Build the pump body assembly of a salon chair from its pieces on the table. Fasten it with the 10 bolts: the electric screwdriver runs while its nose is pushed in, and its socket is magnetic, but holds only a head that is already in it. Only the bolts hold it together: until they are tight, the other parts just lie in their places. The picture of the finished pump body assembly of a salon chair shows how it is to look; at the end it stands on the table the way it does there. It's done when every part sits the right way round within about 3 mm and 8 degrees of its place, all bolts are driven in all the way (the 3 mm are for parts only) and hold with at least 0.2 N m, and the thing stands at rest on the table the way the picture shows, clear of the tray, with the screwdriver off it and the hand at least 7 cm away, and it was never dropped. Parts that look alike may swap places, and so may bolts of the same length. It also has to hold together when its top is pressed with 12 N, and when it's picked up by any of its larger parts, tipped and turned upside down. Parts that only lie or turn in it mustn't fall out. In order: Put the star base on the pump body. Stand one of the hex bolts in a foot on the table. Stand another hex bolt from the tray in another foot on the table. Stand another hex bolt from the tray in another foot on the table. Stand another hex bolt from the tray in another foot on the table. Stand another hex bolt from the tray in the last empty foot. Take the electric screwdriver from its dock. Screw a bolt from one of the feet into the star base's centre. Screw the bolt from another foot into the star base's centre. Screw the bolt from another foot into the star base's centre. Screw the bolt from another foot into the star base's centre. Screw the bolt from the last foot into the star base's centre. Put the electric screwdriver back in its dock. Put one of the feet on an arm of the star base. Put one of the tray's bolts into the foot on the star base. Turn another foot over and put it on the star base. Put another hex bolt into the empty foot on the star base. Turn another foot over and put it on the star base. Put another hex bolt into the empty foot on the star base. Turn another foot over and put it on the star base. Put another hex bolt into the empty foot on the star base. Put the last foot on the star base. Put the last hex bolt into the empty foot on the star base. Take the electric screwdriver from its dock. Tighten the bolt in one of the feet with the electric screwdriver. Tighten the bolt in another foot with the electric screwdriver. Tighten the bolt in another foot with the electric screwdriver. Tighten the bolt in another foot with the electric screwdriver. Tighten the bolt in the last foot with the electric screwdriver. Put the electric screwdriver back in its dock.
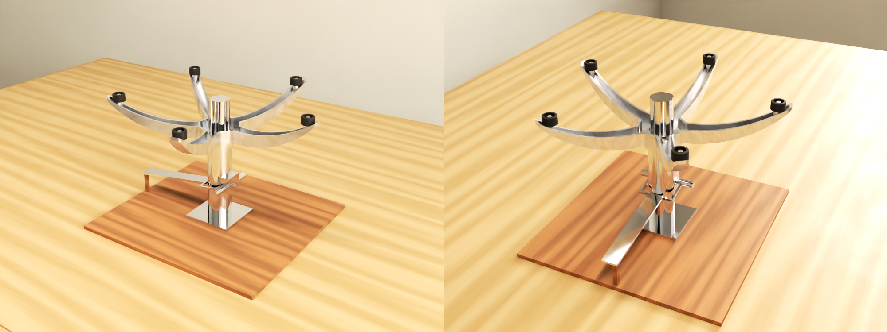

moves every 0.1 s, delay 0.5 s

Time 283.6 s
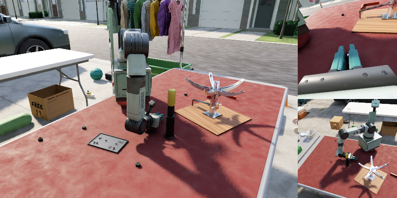C523 R516627499550525583586500448014e487532464

R495497486503513510500
R494498485503514511500
R493499484504515511500
R493500484504515511500
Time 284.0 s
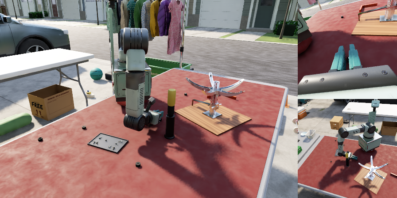C523 R516622498552526581584503446014e486527464

R492500484503515511500
R491500484503515512500
R491500484504515512500
R490501485504515512500
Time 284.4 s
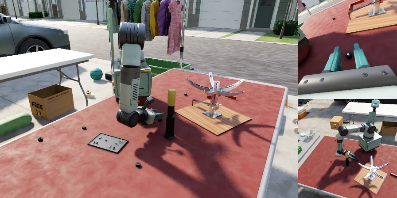C523 R514621492562531572572516432034e483523465

R490501485503515511500
R489500485503515511500
R489500484503515512500
R487500484503515512500
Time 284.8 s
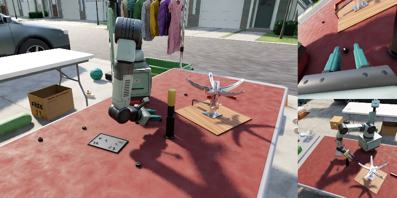C523 R511621485571538560552530420034e480518465

R487500484504515511500
R486500485504515511500
R486501486503515512500
R485501486503515512500
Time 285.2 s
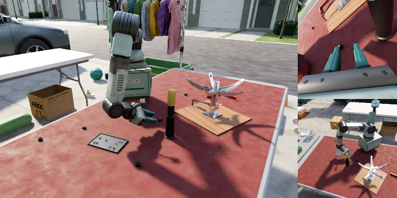C523 R507621479575548546527540413034e478514467

R485500486504515511500
R485500487504514511500
R484500487503515512500
R483501487503515512500
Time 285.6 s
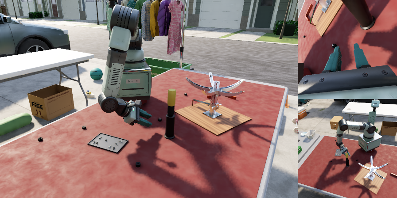C523 R501621472575558532501547412034e477509468

R482500486503515512500
R482500487504514512500
R482500488504515511500
R481500489503515511500
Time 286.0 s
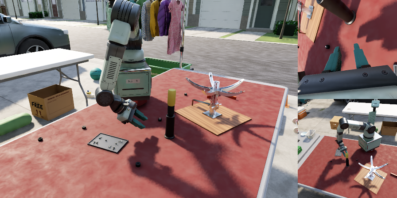C523 R495621467569569520474550417034e478504470

R481500489503515512500
R481500489503514512500
R480500489503515512500
R479500490504515512500
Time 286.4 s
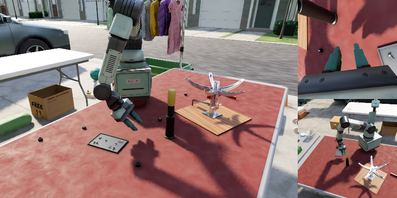C523 R488621461559580509449546428034e481499472

R478500492504515512500
R479500493503515512500
R478499492503515512500
R478499492503515512500
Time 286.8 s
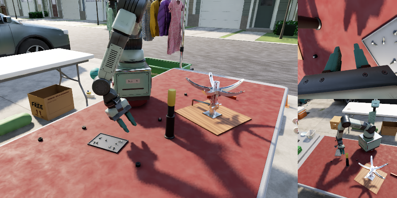C523 R480621456547588502428539443034e484496474

R477499493504514511500
R477500495504514511500
R477500495503515512500
R480502495503514511500
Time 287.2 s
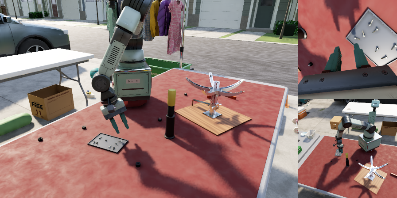C523 R471621452531595498412528462034e489495475

R483506496503511509500
R488510498502508506500
R492513499501505504500
R495512499
